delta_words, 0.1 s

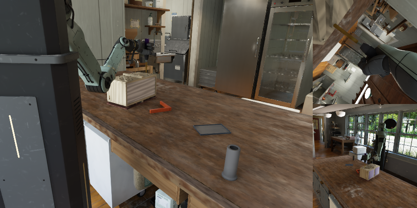R 14 108 1402, 99 7 12, -12 6 99, 0, tips 44 76 123, 27 50 77, 6 48 77, -14 45 71. Base. Camera 425, 1 32 95, 100 -2 0

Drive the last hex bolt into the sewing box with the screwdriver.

R right 3 down 7 near 1 tipright 1t499502499i501507494m500502498r500501498 B500500500
